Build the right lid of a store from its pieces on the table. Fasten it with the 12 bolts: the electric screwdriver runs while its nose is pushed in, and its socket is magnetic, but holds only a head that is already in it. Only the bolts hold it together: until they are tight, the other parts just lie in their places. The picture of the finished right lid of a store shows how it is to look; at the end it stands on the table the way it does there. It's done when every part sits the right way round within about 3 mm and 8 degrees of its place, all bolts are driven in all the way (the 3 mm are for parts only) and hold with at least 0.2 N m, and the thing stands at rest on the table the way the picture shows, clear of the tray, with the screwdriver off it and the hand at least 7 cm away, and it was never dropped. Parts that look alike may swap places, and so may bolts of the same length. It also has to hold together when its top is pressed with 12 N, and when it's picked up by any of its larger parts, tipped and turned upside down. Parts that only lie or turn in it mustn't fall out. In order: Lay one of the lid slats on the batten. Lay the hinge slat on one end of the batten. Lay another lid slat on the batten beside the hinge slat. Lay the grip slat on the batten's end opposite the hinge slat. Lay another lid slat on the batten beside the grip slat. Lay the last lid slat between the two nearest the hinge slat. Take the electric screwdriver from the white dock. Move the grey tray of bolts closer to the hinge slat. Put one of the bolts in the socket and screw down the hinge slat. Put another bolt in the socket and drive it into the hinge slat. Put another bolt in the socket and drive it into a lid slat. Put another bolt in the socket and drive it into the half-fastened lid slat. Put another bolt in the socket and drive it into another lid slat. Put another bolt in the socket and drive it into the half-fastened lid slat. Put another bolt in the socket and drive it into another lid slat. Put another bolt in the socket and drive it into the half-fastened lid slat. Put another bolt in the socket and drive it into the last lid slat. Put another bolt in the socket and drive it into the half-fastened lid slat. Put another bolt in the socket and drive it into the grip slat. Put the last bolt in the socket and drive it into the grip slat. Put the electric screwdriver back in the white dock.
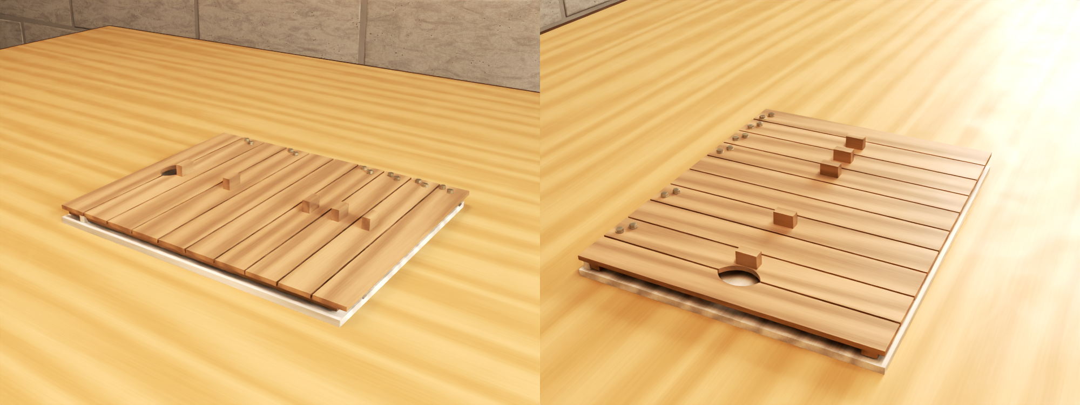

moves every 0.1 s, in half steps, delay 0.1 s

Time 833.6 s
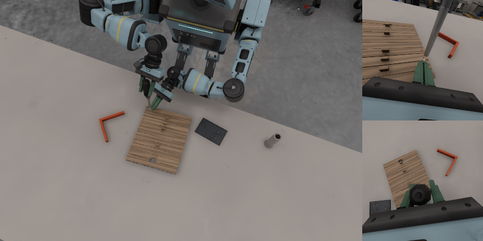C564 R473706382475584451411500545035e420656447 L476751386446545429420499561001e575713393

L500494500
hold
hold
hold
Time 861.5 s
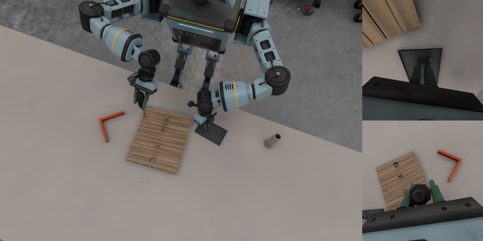C564 R466718374475584451411500545035e418663447 L548762366517597481575500566009e611682386

hold
R500500500 L500504500500500500491
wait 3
L500502500
L500492500
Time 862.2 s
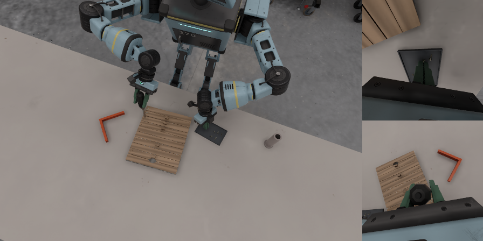C564 R466718374476583451411500545035e418663446 L548762366517597481575500566001e611682386

L500482500
L500474500
L500476500
L500486500
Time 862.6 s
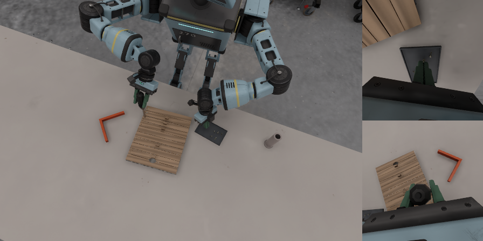C564 R466718374476584451411500545035e418663446 L548758366516597481575500566001e612680386

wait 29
R499498502
R499500502
R499502502
R500502500
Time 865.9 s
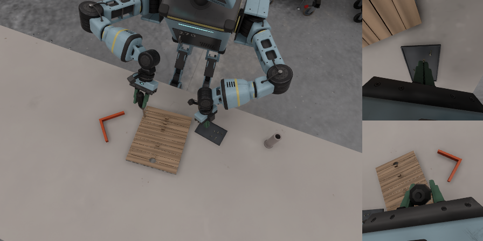C564 R466718374476583451411500545035e418663447 L548757366517597481575500566001e612679386

R500500500
R500500500
hold
hold
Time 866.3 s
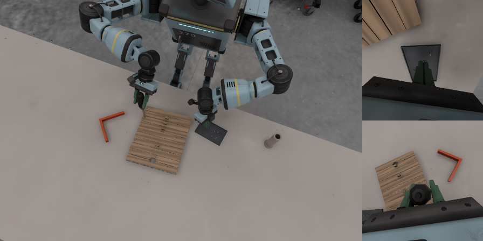C564 R466719374476584451411500545035e418664447 L548757366517597481575500566001e612679386

R499500502
hold
R502500501
hold
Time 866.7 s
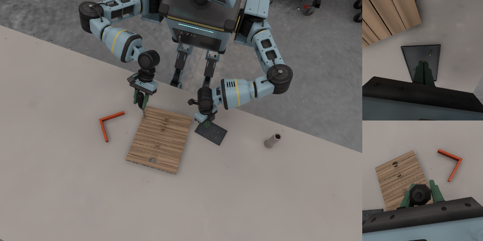C564 R466719374476584451411500545035e418664447 L548757366517597481575500566001e612679386

R500500500
hold
hold
hold
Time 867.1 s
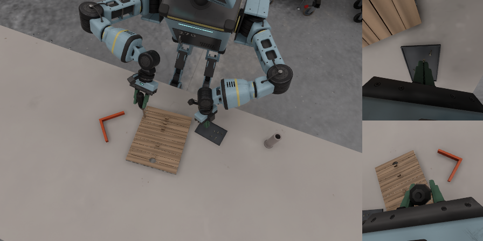C564 R466719374476584451411500545035e418664447 L548757366517597481575500566001e612679386

hold
hold
hold
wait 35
R500502500 L497496501
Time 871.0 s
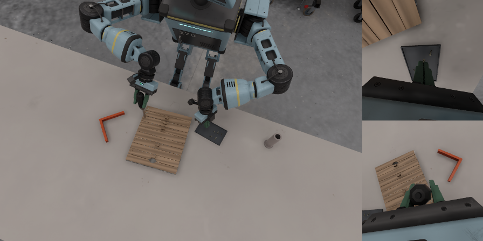C564 R466719374476583451411500545035e418664447 L548757366517597481575500566001e612679386

R500504500 L493488502500498504500
R500506500 L473486505503492516500
R500510500 L445494511508484531500
R500512500 L418500519512478543500
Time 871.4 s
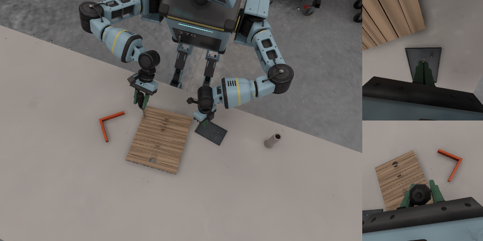C564 R466719374475583451411500545035e418664446 L544755367509598483572505569001e613679386

L401500521515472552500e502530501
R500508500 L395498523518470556500
L394496522521472557500
L395494523524472556500
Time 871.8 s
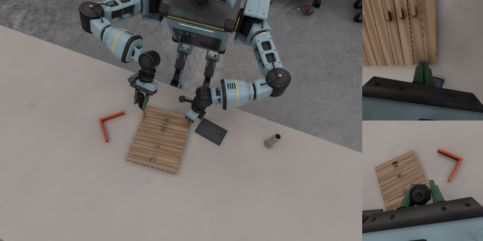C564 R466720374475583450411500545035e418664446 L523754372475596493551520584001e612686386

R500510500 L395492523528472555500e494552504
L395492525531474554500
L397492526534476553500
L404492522535480549500
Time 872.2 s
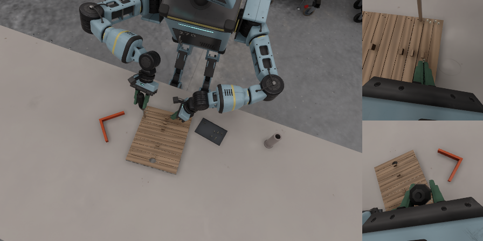C564 R466720374475583450411500545035e418665446 L501753377440580503525516595001e610697387

L419496517531484542500
R498508499 L439502514522488532500
L463514508512492519500
L482522502505496508500
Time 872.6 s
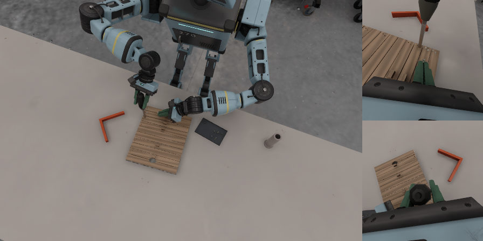C564 R466720374475583451410500545035e418665446 L485752380420559509512502599001e605710390

L494524500
L498518499
L500510500
R500508500 L500504500
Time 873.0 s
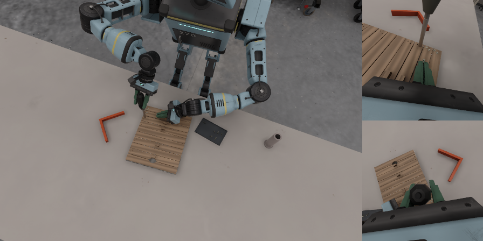C564 R466720374475583451410500545035e418665446 L484756380418557509511500599001e604714391

hold
hold
hold
hold
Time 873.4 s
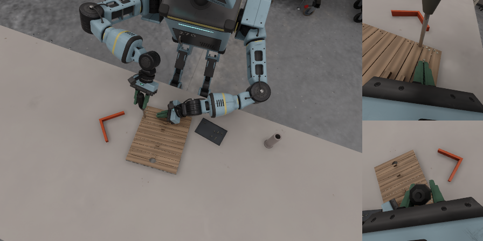C564 R466720374475583450410500545035e418665446 L484756380418557509511501599001e604714391

R498508499
hold
hold
R500508500
